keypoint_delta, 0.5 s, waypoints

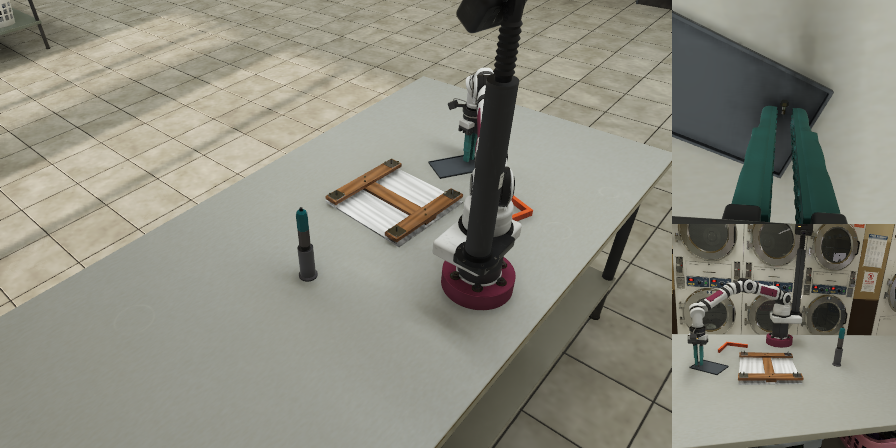R 374 955 1510, 0 100 -1, 81 0 58, 11. Camera 975, -3 62 78, 100 5 0

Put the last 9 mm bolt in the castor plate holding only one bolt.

R487466517506500487513500492
